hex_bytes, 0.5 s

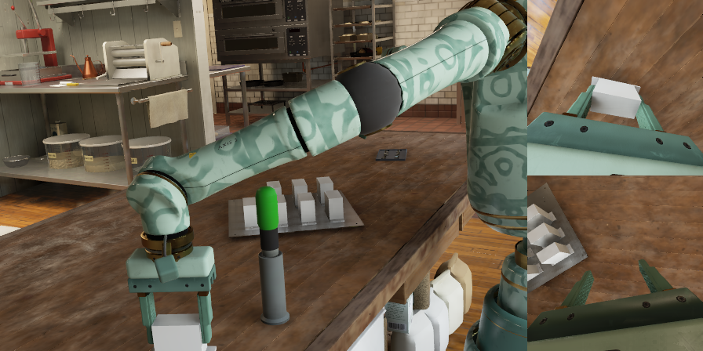R 264 320 1673, -42 90 12, 26 0 97, 81. L -148 414 762, 0 100 0, -99 0 11, 66. Base. Camera 476, -2 25 97, 100 7 0

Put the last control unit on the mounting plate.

80080580380080080043F7FB8007FE8008008007E9A1430C583
